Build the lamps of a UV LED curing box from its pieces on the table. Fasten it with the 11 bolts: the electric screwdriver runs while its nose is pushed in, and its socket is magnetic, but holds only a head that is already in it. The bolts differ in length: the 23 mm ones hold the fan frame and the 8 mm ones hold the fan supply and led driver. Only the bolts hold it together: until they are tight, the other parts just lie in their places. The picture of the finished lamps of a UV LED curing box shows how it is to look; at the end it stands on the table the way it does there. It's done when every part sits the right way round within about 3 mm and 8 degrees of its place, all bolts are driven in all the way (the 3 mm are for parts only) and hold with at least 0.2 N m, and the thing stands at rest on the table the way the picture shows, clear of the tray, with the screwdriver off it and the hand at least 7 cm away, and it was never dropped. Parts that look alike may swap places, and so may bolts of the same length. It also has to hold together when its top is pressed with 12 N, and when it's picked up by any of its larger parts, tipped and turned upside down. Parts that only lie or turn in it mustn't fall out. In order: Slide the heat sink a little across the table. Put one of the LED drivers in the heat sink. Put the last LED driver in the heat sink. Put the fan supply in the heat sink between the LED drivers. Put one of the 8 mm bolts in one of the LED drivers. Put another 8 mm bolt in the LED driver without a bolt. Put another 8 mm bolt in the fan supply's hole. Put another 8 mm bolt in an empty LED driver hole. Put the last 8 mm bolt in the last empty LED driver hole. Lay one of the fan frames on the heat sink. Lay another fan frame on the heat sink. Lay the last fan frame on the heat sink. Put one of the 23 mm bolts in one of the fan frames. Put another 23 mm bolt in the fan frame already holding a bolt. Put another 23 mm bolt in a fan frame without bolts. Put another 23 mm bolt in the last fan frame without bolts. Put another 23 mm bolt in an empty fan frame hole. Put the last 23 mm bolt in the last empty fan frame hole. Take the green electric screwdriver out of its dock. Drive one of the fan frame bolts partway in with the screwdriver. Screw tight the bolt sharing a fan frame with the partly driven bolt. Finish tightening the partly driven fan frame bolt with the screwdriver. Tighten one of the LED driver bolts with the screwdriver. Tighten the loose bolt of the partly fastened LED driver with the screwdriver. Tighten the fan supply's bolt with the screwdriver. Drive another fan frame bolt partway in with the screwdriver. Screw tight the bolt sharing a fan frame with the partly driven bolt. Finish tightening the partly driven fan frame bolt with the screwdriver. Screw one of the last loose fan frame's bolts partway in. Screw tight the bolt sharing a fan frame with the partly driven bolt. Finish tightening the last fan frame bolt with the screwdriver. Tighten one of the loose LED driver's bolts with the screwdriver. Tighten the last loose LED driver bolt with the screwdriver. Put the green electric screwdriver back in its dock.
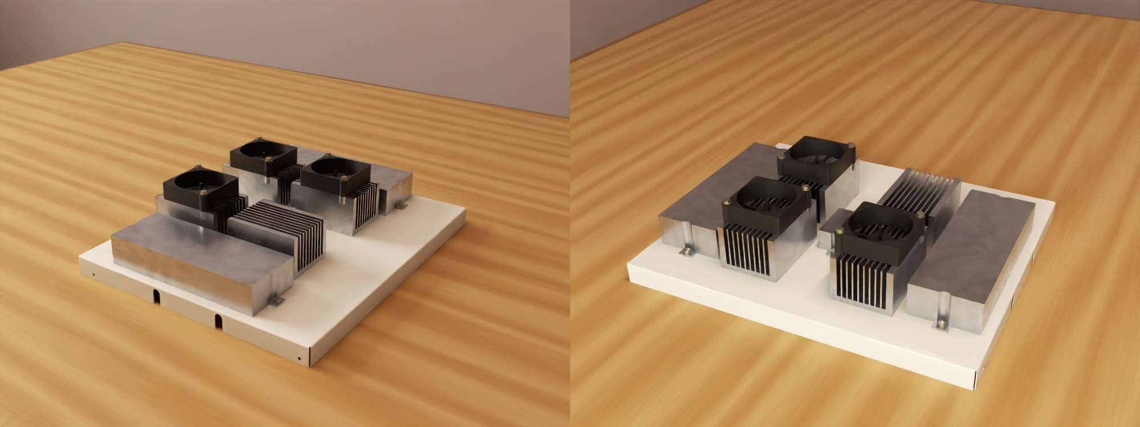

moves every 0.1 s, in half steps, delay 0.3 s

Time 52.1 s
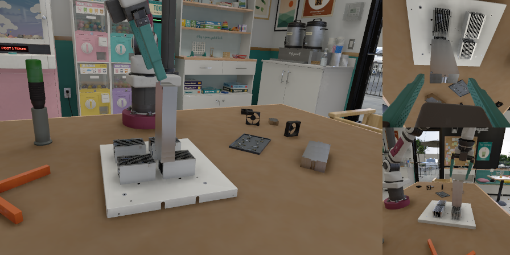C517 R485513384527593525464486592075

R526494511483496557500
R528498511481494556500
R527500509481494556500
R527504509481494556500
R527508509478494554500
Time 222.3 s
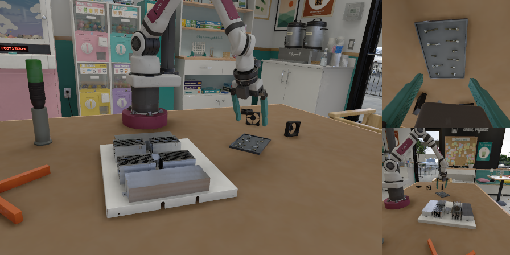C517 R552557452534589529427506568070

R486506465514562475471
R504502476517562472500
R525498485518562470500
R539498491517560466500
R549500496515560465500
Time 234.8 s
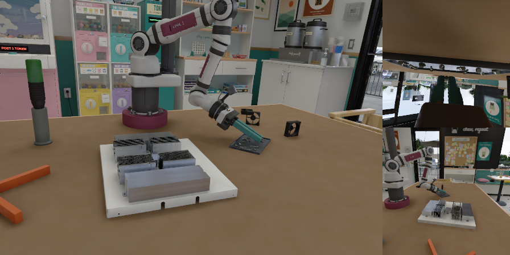C517 R561567445580543458547500588006

R456474477513458525500
R429484485511460532500
R410494490509464539500
R400504493506470544500
R399512496506474548500
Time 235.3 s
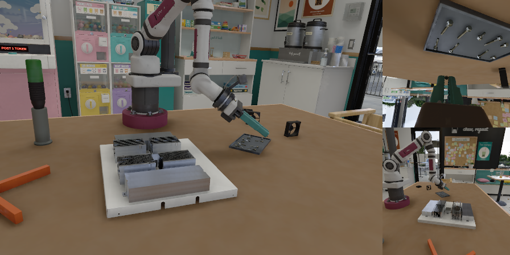C517 R560560437581557491516494599006

R398514498504478549500
R398514500502482549500
R402514505498484552500
R406512506496484553500
R410512505495482554500
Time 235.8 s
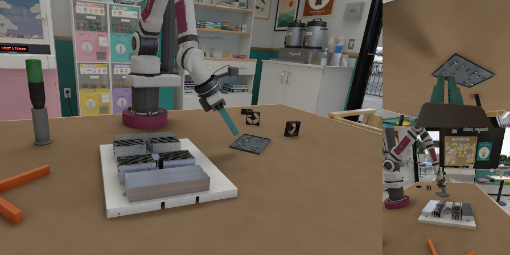C517 R535560435555583512493490599006

R412512504490482553500
R416510499486480552500
R426506494484480546500
R441502490482480540500
R457502489482480532500
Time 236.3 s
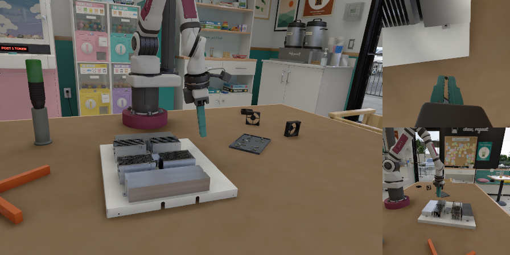C517 R511564436512598512483490598006

R468506488486482523500
R472510489492488515500
R479512493496494507500
R487512498
hold
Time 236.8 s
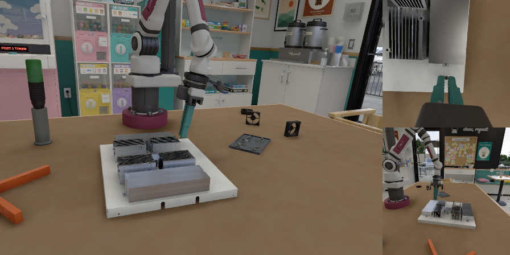C517 R498565433481598497469497595006

hold
hold
hold
hold
hold
hold
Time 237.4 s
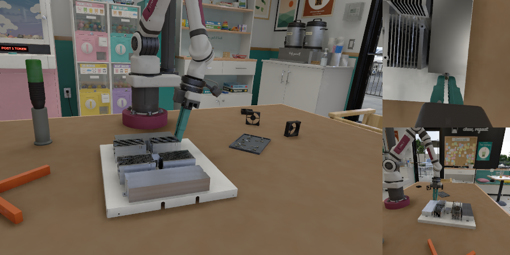C517 R495567432478597495467498594006

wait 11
R498502499
R495506497
R495506497
R495502497
R498500499
hold
R500502500
hold
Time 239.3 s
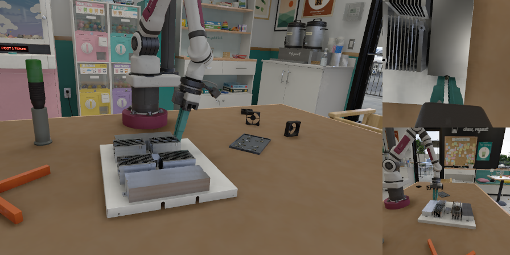C517 R494568431478597495467497594006

R502502499
R502502499
R502504499
R501504502
R501506502
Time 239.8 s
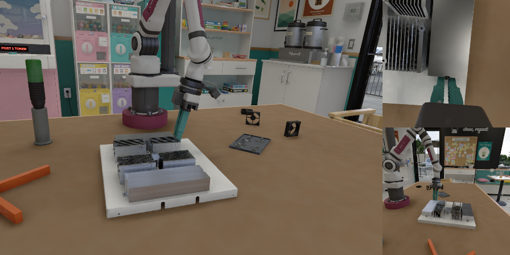C517 R494569431478597495467498594006

R500506500
hold
hold
hold
hold
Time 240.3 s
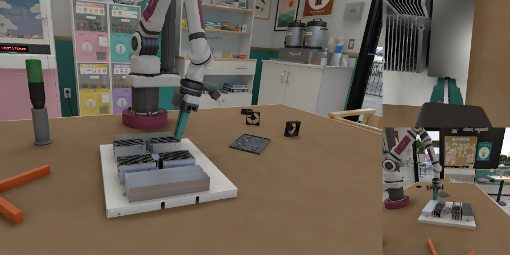C517 R494569431478597495467498594006

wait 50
R500500500500500500514
R500500500500500500506
hold
hold
hold
hold
R502496501
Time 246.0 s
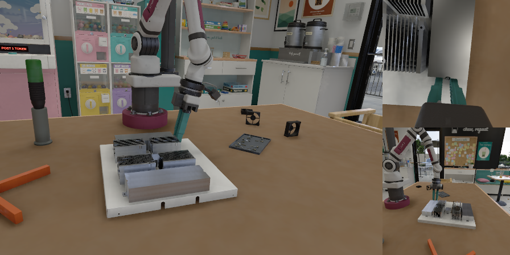C517 R494569431478597495467498594012

R511482503500498500500
R522468504502492499500
R541460505506474498500
R555460505510454497500
R567466508512436497500
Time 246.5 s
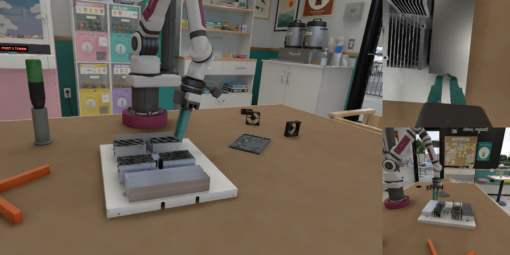C517 R495567432478597495465498594012

R572476511513424496500
R572484513513420496500
R569490516515418494500
R567494516513418494500
R565498517513418494500
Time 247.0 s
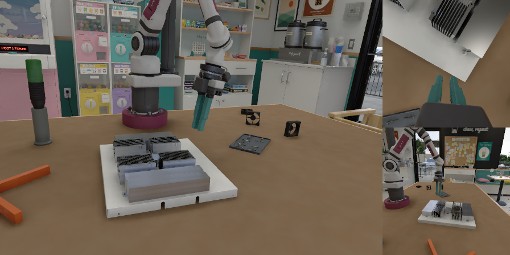C517 R510558434483598493425491565012

R562502520511418495500
R563506524511418495500
R567510531511418495500
R566512535511420495500
R560516537509422493500
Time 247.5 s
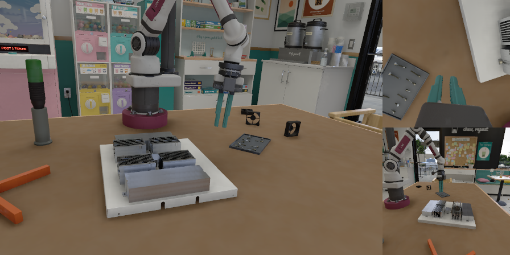C517 R526557438491599494400491497012

R554520535509426493500
R546526530507434494500
R539532526505446495500
R528538519503462495500
R518540512503478497500
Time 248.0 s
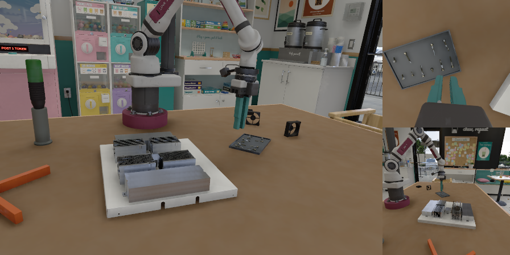C517 R541561446497600498425497434012

R508532506501490498500
R501520502
R498510501
hold
hold
